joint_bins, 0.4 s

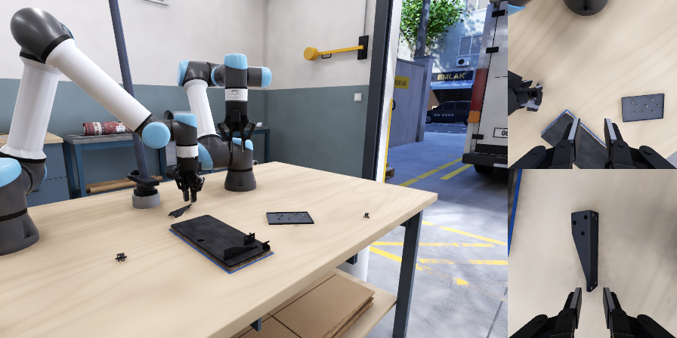R joints 66 19 116 135 90 -41, 146 106 49, 0 0 -100, -96 -29 0, 27. L joints 14 -32 128 96 90 -31, 281 225 241, 0 0 -100, 71 71 0, 30. Camera 1067 -408 379, -72 66 -22, 67 74 0

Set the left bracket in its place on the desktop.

128 135 131 139 128 128 81 128 128 128 128 128 128 90
